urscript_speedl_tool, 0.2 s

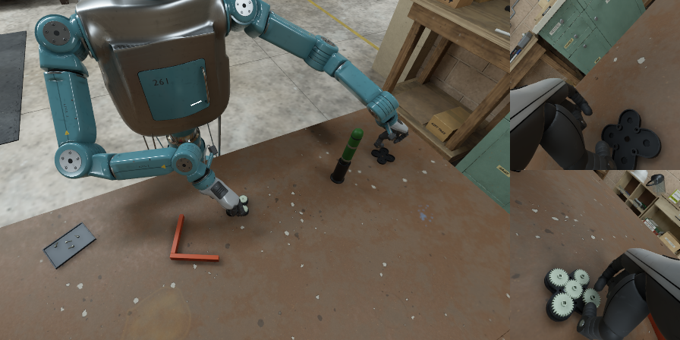R -51 725 406, 9 99 7, 78 -2 -63, 12, tips 17 28 107, 17 65 108, 6 45 63. L 507 709 674, 0 100 0, -94 0 -34, 29, tips 16 -17 107, 16 -77 107, 7 -44 74. Base. Camera 744, 2 79 61, 100 -3 0

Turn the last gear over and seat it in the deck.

speedl(in_tool([0.000, 0.000, 0.000, 0.00, 0.00, 0.00]), a=5) # right
rq_move(255) # right
set_thumb([0.000, 0.000, 0.000]) # right
set_index([0.000, 0.000, 0.000]) # right
set_middle([0.000, 0.000, -0.008]) # right
speedl(in_tool([0.000, 0.000, 0.000, 0.00, 0.00, 0.00]), a=5) # left
rq_move(179) # left
set_thumb([0.000, 0.000, 0.000]) # left
set_index([0.000, 0.000, 0.000]) # left
set_middle([0.000, 0.000, 0.000]) # left
set_base([0.000, 0.000, 0.00])
